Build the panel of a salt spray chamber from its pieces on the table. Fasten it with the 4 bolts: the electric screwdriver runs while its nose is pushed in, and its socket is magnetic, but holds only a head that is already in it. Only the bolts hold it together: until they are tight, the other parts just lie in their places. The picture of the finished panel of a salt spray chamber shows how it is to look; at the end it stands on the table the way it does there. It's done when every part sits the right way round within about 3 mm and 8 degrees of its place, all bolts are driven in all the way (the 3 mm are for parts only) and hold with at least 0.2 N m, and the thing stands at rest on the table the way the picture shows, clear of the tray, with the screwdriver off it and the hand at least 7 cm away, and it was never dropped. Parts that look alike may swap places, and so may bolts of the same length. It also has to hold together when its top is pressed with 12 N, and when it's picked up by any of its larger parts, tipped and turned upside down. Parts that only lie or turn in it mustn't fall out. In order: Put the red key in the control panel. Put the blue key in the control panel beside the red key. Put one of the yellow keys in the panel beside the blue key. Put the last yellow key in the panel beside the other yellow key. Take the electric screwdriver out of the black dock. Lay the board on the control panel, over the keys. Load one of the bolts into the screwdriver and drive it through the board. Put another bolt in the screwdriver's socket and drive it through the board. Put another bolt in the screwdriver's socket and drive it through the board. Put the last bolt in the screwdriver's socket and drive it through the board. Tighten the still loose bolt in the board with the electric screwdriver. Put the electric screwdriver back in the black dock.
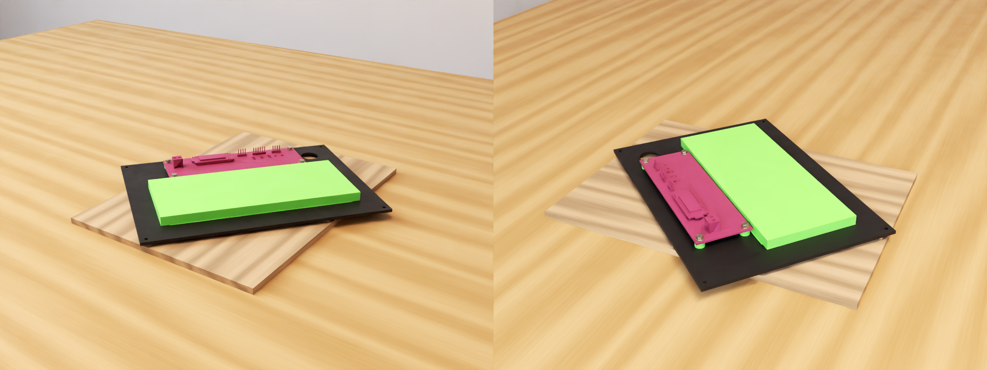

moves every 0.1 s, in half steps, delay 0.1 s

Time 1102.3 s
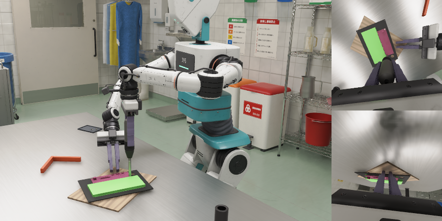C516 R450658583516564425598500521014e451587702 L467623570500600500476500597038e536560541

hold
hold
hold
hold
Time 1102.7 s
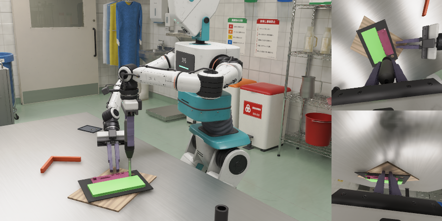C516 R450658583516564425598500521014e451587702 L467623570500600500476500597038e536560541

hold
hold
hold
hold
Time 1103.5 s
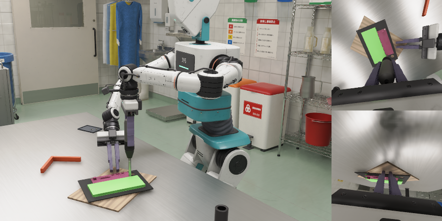C516 R450658583516564425598500521014e451587702 L467623570500600500476500597038e536560541

hold
hold
hold
hold
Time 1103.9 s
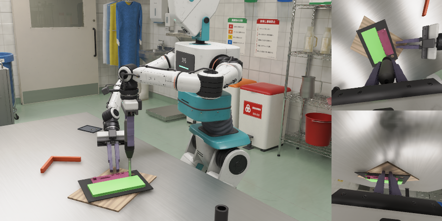C516 R450658583516564425598500521014e451587702 L467623570500600500476500597038e536560541

hold
hold
hold
hold
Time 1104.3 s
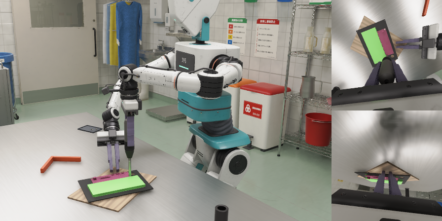C516 R450658583516564425598500521014e451587702 L467623570500600500476500597038e536560541

L500498500
L498504499
L498508499
L500512500
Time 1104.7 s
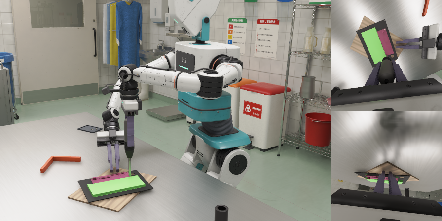C516 R450658583516564425598500521014e451587702 L466623570500600501476499597038e536560541

hold
L500510500
hold
hold
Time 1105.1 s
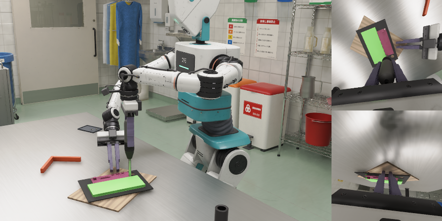C516 R450658583516564425598500521014e451587702 L466624570500600500475500597038e536560541

hold
hold
hold
L500510500
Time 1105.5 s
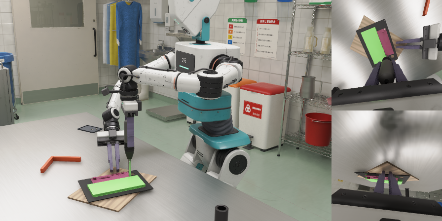C516 R450658583516564425598500521014e451587702 L466624570500600500475500597038e536560541

hold
hold
hold
hold
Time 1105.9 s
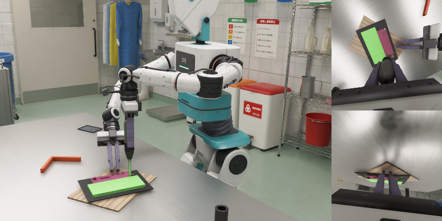C516 R450658583516564425598500521014e451587702 L466624570500600500475500597038e536560541

hold
L498510499
hold
hold
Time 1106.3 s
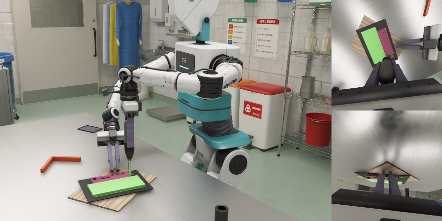C516 R450658583516564425598500521014e451587702 L466624570500600500475500597038e536561542

hold
hold
hold
hold
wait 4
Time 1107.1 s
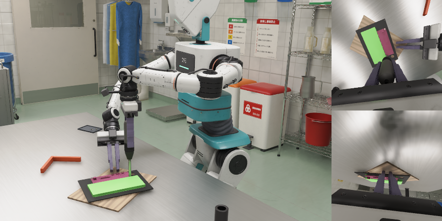C516 R450658583516564425598500521014e451587702 L466624570500600500475500597038e536561542

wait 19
L500502500
L500490500
L500472500
L500446500
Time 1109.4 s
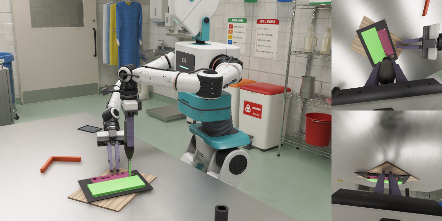C516 R450658583516564425598499521014e451587702 L466622570500600500476500597038e536560541

L499420502e495464502
Re501498498 L497408501
R500504500502500501500 L497410501e491460507
L502422501
